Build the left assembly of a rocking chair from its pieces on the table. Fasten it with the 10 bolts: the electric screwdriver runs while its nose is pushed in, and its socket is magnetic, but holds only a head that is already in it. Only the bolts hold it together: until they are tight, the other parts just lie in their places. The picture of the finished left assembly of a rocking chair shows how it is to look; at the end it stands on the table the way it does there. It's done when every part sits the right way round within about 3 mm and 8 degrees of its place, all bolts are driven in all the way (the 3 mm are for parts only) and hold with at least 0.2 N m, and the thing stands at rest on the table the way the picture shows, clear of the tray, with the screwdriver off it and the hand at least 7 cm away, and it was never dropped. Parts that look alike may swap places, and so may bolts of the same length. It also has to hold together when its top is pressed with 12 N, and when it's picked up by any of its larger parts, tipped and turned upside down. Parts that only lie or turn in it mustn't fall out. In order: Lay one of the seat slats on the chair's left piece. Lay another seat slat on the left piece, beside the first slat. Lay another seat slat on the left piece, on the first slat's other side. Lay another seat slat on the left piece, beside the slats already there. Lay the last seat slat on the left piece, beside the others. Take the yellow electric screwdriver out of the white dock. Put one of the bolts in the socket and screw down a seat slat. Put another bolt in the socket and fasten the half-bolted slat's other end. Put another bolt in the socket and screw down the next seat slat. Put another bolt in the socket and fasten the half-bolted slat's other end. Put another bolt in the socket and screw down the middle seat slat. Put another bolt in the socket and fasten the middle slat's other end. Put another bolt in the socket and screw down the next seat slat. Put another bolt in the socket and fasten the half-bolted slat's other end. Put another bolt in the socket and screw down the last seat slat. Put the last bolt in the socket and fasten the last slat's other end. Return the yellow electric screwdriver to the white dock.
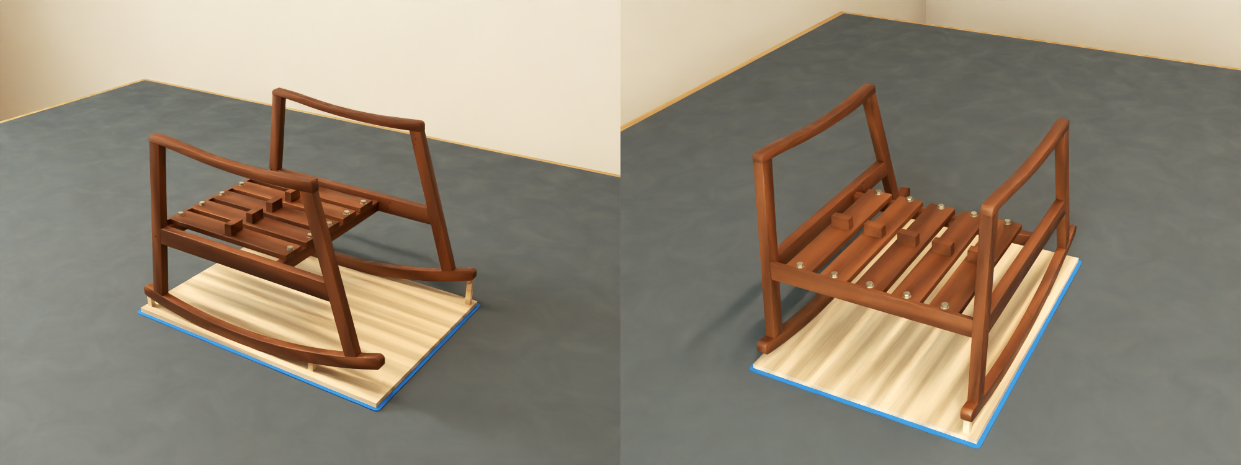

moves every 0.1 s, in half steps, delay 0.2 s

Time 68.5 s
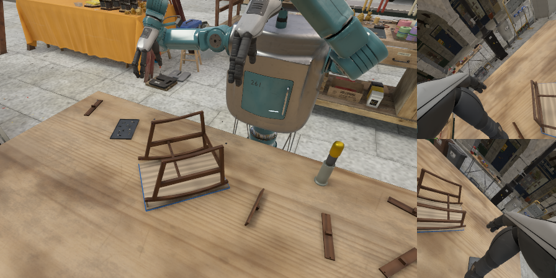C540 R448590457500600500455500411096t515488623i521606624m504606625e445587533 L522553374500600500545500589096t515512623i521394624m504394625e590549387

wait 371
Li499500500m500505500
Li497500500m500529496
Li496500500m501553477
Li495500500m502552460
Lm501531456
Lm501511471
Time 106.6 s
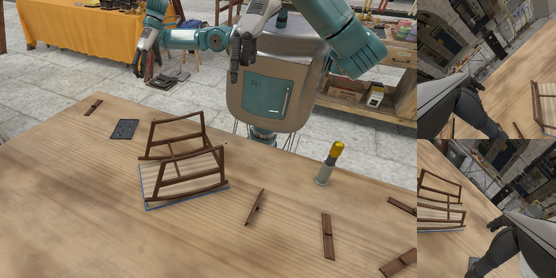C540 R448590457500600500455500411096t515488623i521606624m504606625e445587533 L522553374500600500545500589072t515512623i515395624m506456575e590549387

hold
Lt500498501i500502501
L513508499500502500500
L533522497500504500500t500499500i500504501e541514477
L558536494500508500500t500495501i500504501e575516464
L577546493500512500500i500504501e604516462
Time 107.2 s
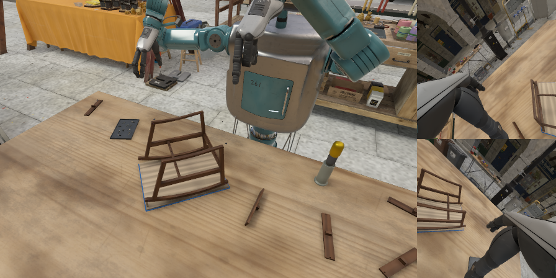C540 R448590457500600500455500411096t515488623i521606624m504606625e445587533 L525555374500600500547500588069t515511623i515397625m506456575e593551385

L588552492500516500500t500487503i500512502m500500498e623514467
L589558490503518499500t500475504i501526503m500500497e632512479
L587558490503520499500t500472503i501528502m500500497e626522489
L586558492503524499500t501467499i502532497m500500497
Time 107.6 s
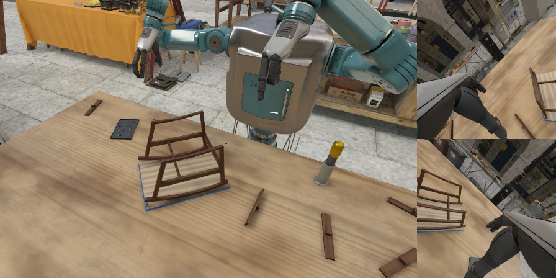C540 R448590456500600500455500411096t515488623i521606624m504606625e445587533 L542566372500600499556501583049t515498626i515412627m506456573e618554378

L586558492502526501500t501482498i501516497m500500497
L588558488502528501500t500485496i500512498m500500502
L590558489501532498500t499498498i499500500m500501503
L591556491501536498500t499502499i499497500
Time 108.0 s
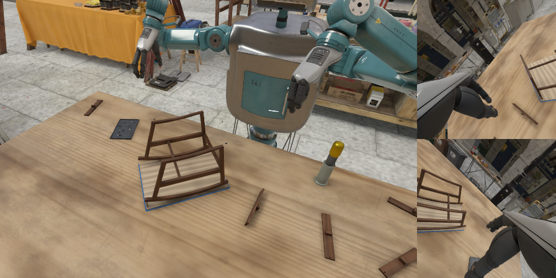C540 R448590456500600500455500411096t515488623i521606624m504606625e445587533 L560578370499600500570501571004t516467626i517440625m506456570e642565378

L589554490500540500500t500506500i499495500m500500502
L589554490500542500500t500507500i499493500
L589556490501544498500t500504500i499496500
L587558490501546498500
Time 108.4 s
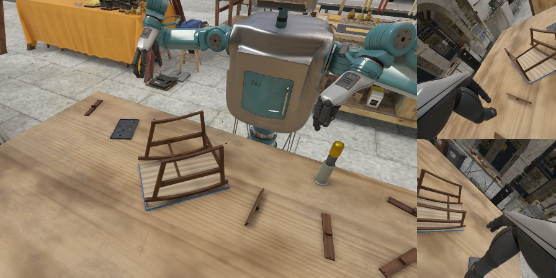C540 R448590457500600500455500411096t515488623i521606624m504606625e445587533 L579590368499600500587501549009t515470625i516436626m506457574e665575388

L588558488500548500500i499500500
L590554489500548500500t500499500i500501500
L591556491501548498500i500501500
L588560492501548498500
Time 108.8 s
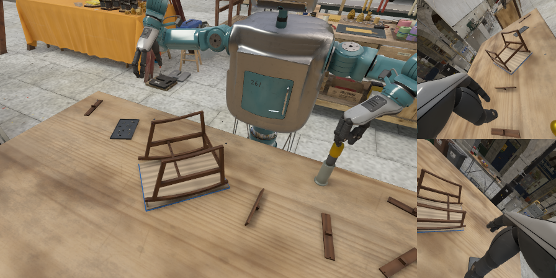C540 R448590457500600500455500411096t515488623i521606624m504606625e445587533 L598602366499600500599501517011t515472625i515434625m506457574e680577402

L587562490500548500500
L587560490500546500500
L587560490499544497500
L585560489499542497500
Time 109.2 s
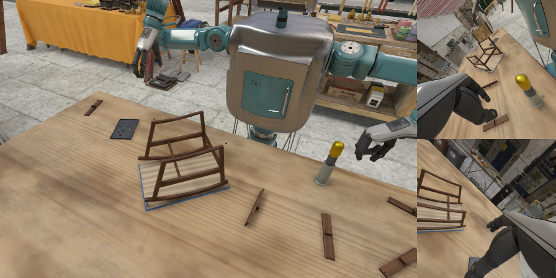C540 R448590457500600500455500411096t515488623i521606624m504606625e445587533 L617615364499600501598501483010t515471625i515435625m506457574e686576410

L586558487499538497500
L587558485500536500500
L588558486500532500500
L589558490499528497500
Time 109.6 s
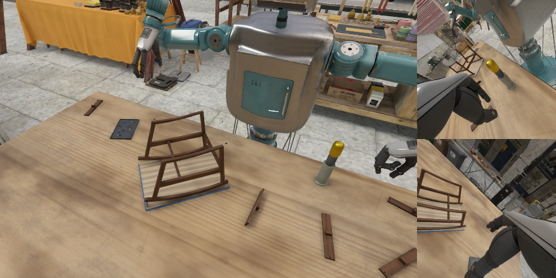C540 R448590457500600500455500411096t515488623i521606624m504606625e445587533 L635627361499600500590501456010t515471625i515435625m506457574e686576410

L589560490499524497500
L587560490499522497500
L584562486499520497500
L583564488499518497500
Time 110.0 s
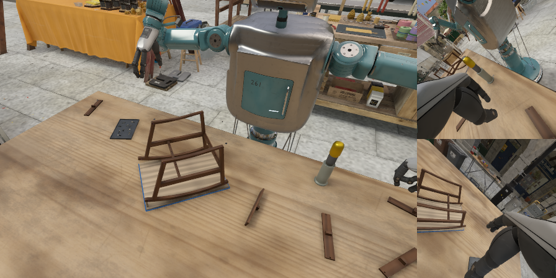C540 R448590457500600500455500411096t515488623i521606624m504606625e445587533 L654640359499600500580501440010t515471625i515435625m506457574e685579408

L574560491499514497500
L560554495499510497500
L538544495499508497500
L516534497e489510485
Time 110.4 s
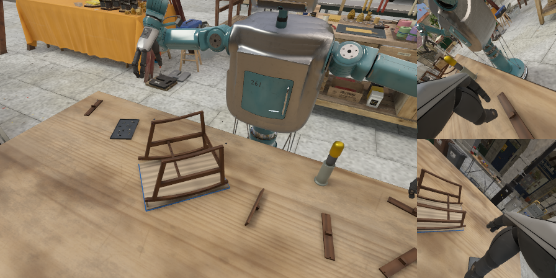C540 R449590457500600500455500411096t515488623i521606624m504606625e445587533 L670652357499600500574501433010t515471625i515435625m506457574e681585404

L504524500
L500514500
L499508502
L500504500
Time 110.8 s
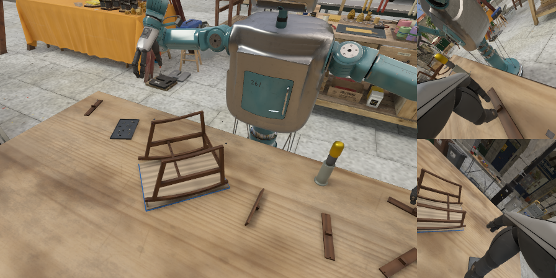C540 R448590457500600500455500411096t515488623i521606624m504606625e445587533 L672658357500600500573500431010t515471625i515435625m506457574e680586402

hold
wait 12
L500504500
L502508501
L502510501
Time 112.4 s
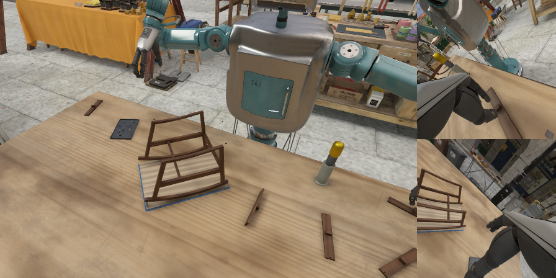C540 R448590457500600500455500411096t515488623i521606624m504606625e445587533 L672658357500600500572500431010t515471625i515435625m506457574e679587402

L501508503
L501508503
L504508501
L502510501
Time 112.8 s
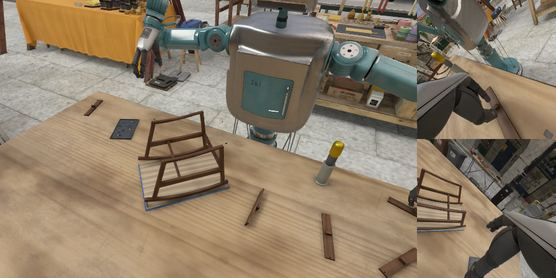C540 R448590457500600500455500411096t515488623i521606624m504606625e445587533 L672660357500600500572500431010t515471625i515435625m506457574e679587402

L502510501
L500510500
L500510500
L498510499
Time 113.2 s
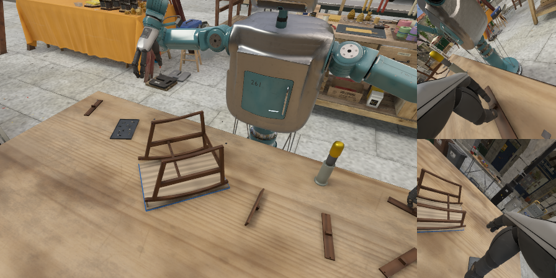C540 R448590457500600500455500411096t515488623i521606624m504606625e445587533 L673662358500600500573500431010t515471625i515435625m506457574e679588401

L500508500
L500506500
L500500500
hold
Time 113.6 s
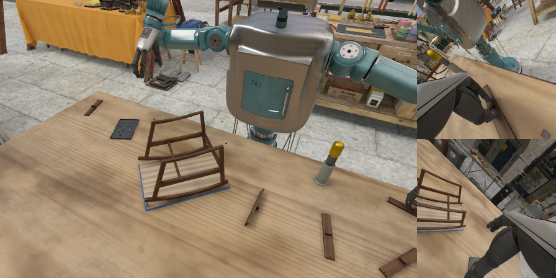C540 R448590457500600500455500411096t515488623i521606624m504606625e445587533 L673664358500600500572500431010t515471625i515435625m506457574e678589401

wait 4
Lt500498500i500501500
Lt500494500i500505500
hold
Lt500494500i500506500
Lt500495500i501506500
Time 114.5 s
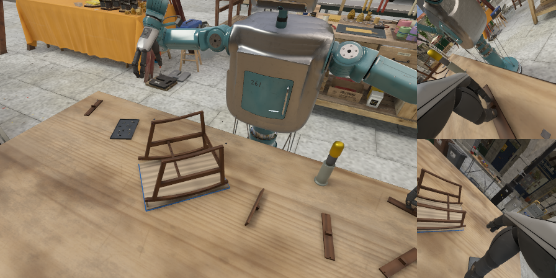C540 R448590457500600500455500411096t515488623i521606624m504606625e445587533 L672664358500600500572500431006t515468625i515437626m506457574e678589401

Lt500495500i501506500
Lt500500499i501506500
Lt500497499i500503499
Lt500493498i501506498m500500498
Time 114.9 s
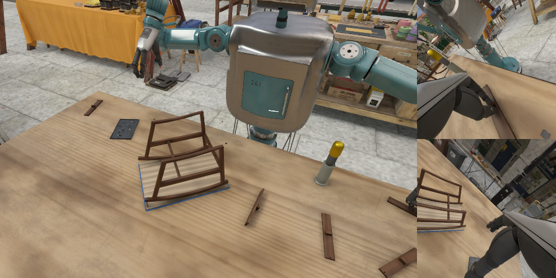C540 R448590457500600500455500411096t515488623i521606624m504606625e445587533 L673663358500600500572500431000t515463625i516443626m506457574e678589401

Lm500500497
Lt501492498m500500497
Lm500500497
Li501506498m500500497
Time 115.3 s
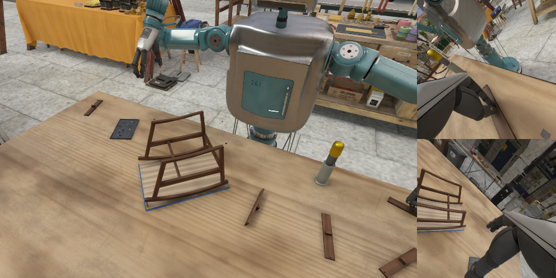C540 R448590457500600500455500411096t515488623i521606624m504606625e445587533 L673664358500600500573500431000t515463625i516444626m506457572e678589401

Lm500500497
Lm500500497
Lm500499498
hold
hold
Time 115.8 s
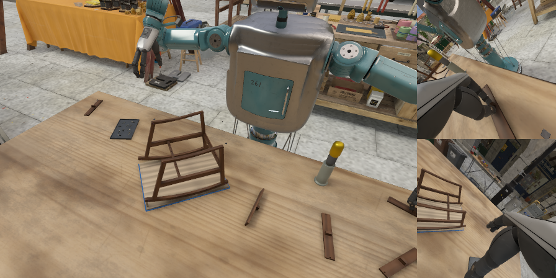C540 R448590457500600500455500411096t515488623i521606624m504606625e445587533 L673664358500600500572500431000t515463625i516444626m506456566e678589401

hold
hold
hold
hold
hold
Lm500500499
Lt501493498
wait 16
L498494499
L491478501500498500500
L476464502500496500500
L449460505500494500500
L424462508502494501500
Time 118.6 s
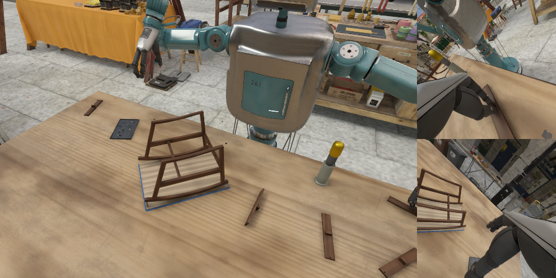C540 R448590456500600500455500411096t515488623i521606624m504606625e445587533 L671661358500600500573500432000t515463625i516444626m506456566e680586403

L411462510502492501500
L405462509500488500500
L401460508499486502500
L401458508501484503500
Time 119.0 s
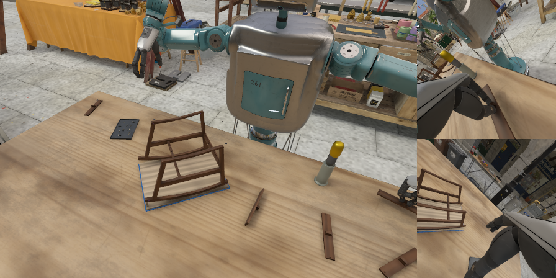C540 R448590457500600500455500411096t515488623i521606624m504606625e445587533 L655652359501600500577499436000t515463625i516444626m506456566e683582406

L401460508501484503500
L399462507499482502500
L398462509499478502500
L401464512502476501500
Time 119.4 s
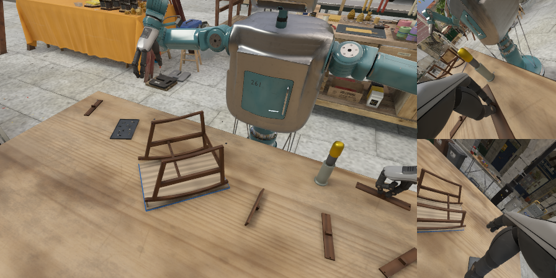C540 R448590457500600500455500411096t515488623i521606624m504606625e445587533 L634644361501600500583499445000t515463625i516444626m506456566e683581405

L403464509502474501500
L404464507499472502500
L404462507499470502500
L404460507499470502500e476502472
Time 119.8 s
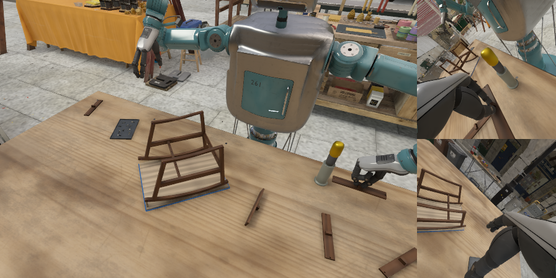C540 R448590457500600500455500411096t515488623i521606624m504606625e445587533 L613636363501600500592499461000t515463625i516444626m506456566e680583402

L402464506499470502500
L401466503502470501500
L402464506502470501500
L404462507499470502500
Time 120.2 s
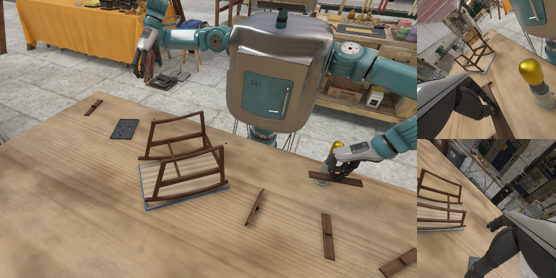C540 R448590457500600500455500411096t515488623i521606624m504606625e445587533 L592628365501600500598499482000t515463625i516444626m506456566e673584395

L403464509499470502500
L402466510499472502500
L402468510500474500500
L402466510500476500500t502494498
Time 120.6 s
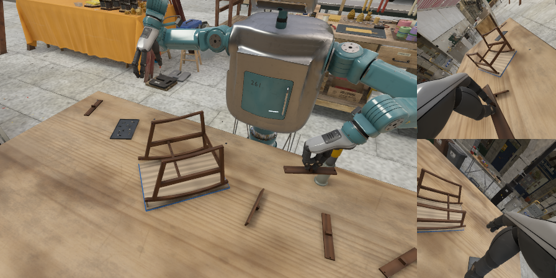C540 R449590457500600500455500411096t515488623i521606624m504606625e445587533 L572621366500600500600500503000t515463625i516444626m506456566e660585385

L403464509499478502500e413482463
L403464509499482502500
L400464510499484502500t501494498
L398466509500486500500
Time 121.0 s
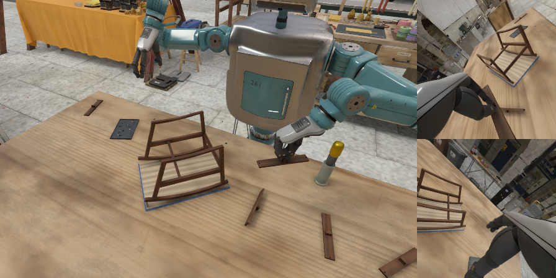C540 R448590456500600500455500411096t515488623i521606624m504606625e445587533 L551613368500600500598500519000t516463625i516444626m506456566e642582377

L399462507500488500500
L408464506499490502500
L421472505499492502500
L439480503499494502500
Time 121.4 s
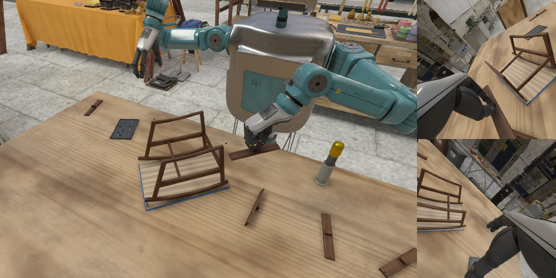C540 R448590456500600500455500411096t515488623i521606624m504606625e445587533 L530606370501600501596499529000t516463624i516444626m506456566e620578374

L456484503497496501500
L473490503498496499500e475484504
L484494503
L491498501t500494499
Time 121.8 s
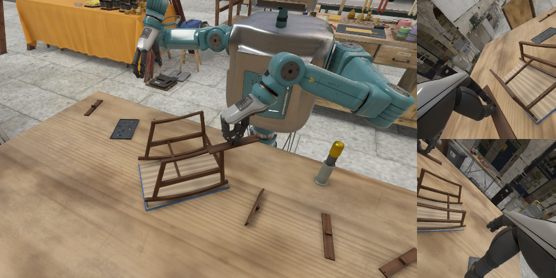C540 R448590457500600500455500411096t515488623i521606624m504606625e445587533 L518602371500600500594500533000t516463624i516444626m506456566e609574375

L496498499499500502500
hold
L500500500
hold
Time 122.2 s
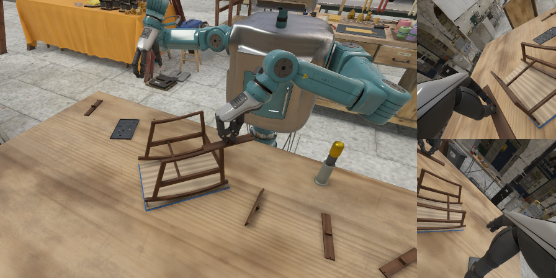C540 R448590457500600500455500411096t515488623i521606624m504606625e445587533 L516601371500600500594500534000t516463625i516444626m506456566e608574375

hold
B499498500
B496488500
B492474500
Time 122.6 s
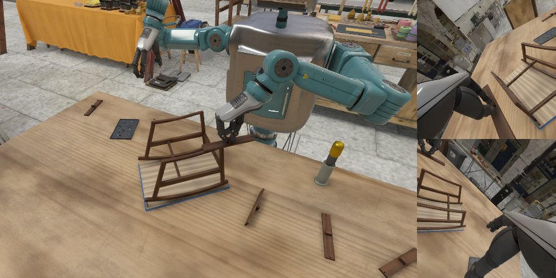C540 R448590457500600500455500411096t515488623i521606624m504606625e445587533 L516601371500600500594500534000t516463625i516444626m506456566e608574376

B488460500
B485451500
B483447500
B483448501
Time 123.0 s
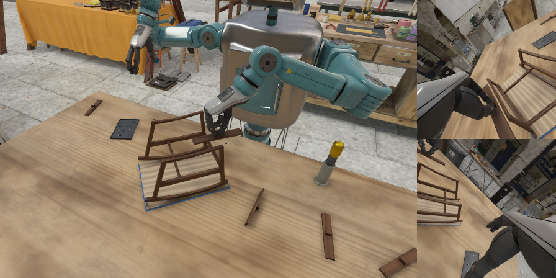C540 R437590468500600500455500411096t515488623i521606624m504606625e433587544 L504601382500600500594500534000t516463625i516444626m506456566e597574387

B485454501
B489464500
B493478500
hold
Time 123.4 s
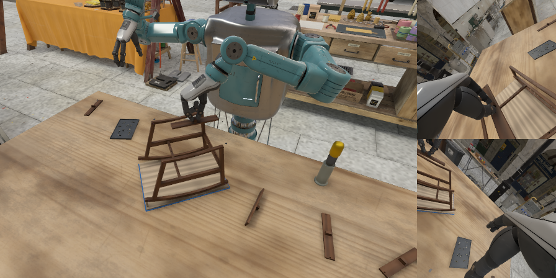C540 R421590483500600500455500411096t515488623i521606624m504606625e418587559 L489601398500600500594500534000t516463625i516444626m506456566e582574402

hold
hold
hold
hold
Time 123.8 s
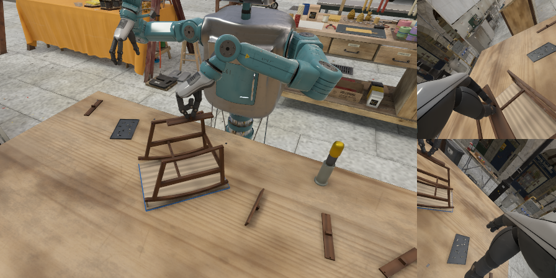C540 R421590484500600500455500411096t515488623i521606624m504606625e417587561 L488601398500600500594500534000t516463625i516444626m506456566e581574403

hold
hold
hold
hold
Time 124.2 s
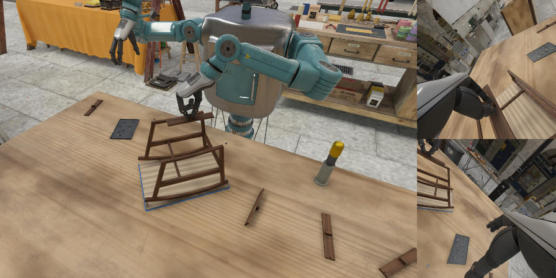C540 R420590484500600500455500411096t515488623i521606624m504606625e417587561 L488601399500600500594500534000t516463625i516444626m506456566e581574403

hold
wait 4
L500506500
L502520501
L502542501
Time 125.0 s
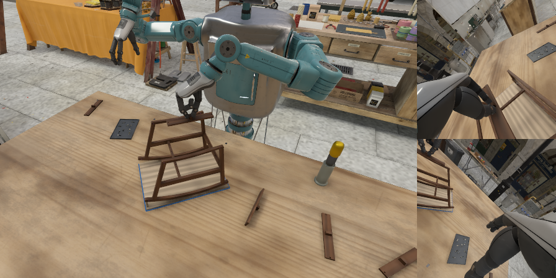C540 R420590484500600500455500411096t515488623i521606624m504606625e417587561 L488601399500600500594500534000t516463625i516444626m506456566e581574403

L503564499
L501580496
L501590496
L501590496
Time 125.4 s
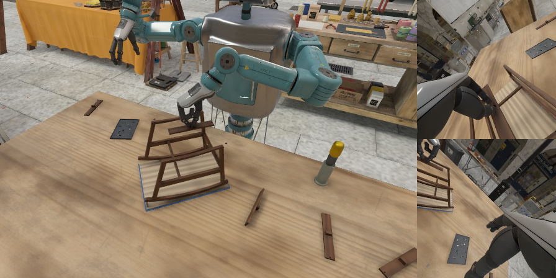C540 R420590484500600500455500411096t515488623i521606624m504606625e417587561 L488614398500600500594500534000t516463625i516444626m506456566e582581403

L501582496
L501566498e507528503
L499544502
L499526502
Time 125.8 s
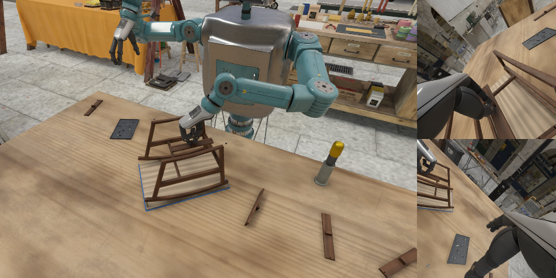C540 R420590484500600500455500411096t515488623i521606624m504606625e417587561 L488631398500600500594500534000t516463625i516444626m506456566e584590404

L499514502
L502508501
hold
L500502500
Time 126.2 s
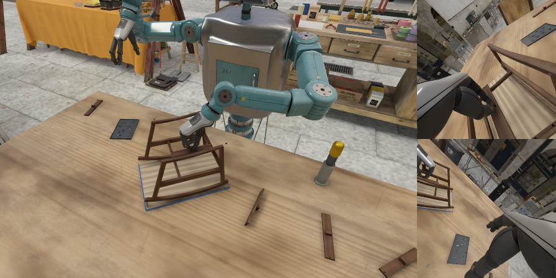C540 R420590484500600500455500411096t515488623i521606624m504606625e417587561 L488635398500600500594500534000t516463625i516444626m506456566e584592404

hold
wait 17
L501504503
L500508504498500499500
L501510503
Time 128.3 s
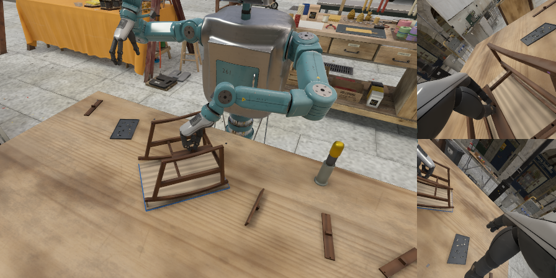C540 R420590484500600500455500411096t515488623i521606624m504606625e417587561 L489635398500600500594500534000t516463625i516444626m506456566e584592404

L501508503
L502508501
L500506500
L500506500
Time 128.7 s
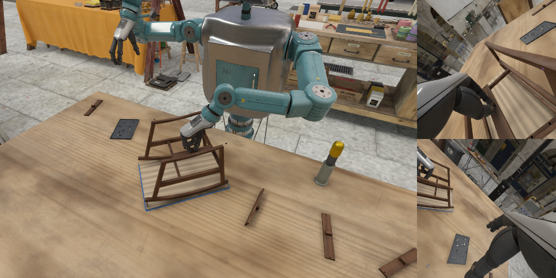C540 R420590484500600500455500411096t515488623i521606624m504606625e417587561 L489637399500600499594500534000t516463625i516444626m506456566e584593404

Lt501493498
L502502501
L502502501
hold
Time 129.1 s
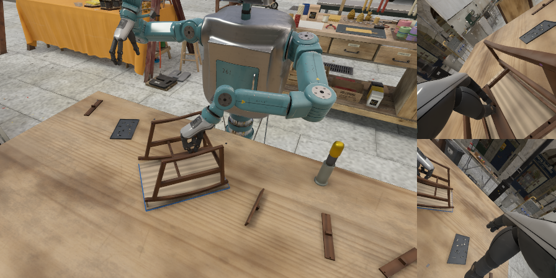C540 R420590484500600500455500411096t515488623i521606624m504606625e417587561 L489638399500600499594500534000t516463625i516444626m506456566e585593404

hold
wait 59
Lt500495498i500505498
Lt500498499i500502499
Lt500501500i500499500
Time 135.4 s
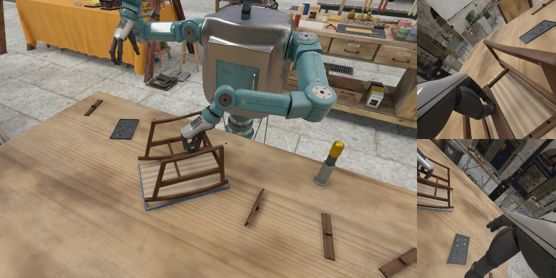C540 R420590484500600500455500411096t515488623i521606624m504606625e417587561 L489638399500600499594500534000t516462625i516444626m506456566e585593404

Lt500501500
Lt500502500i500498500
Lt500502500i500498500
Lt501505500i500495500
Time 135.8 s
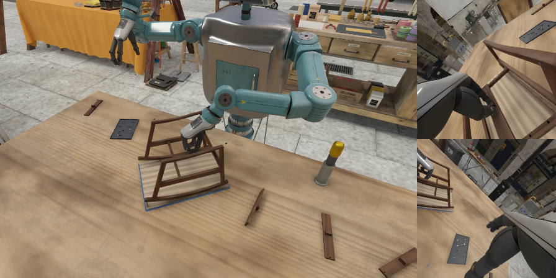C540 R420590484500600500455500411096t515488623i521606624m504606625e417587561 L489638399500600499594500534000t515464625i516442626m506456566e585593404

Lt500504500i499496500m500501503
Lm500501505
Lm500499504
Lm500499504
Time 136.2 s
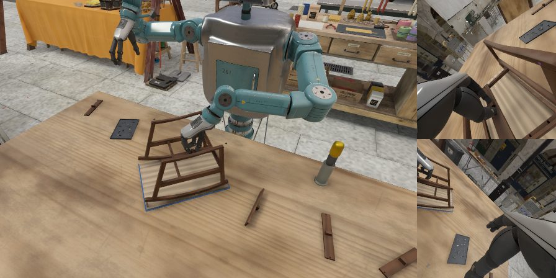C540 R420590484500600500455500411096t515488623i521606624m504606625e417587561 L489638399500600499594500534006t516468625i516438626m506456568e585593404

Lt500503500i500497500m500500502
Lm500500502
Lm500500502
hold
Lm500501501
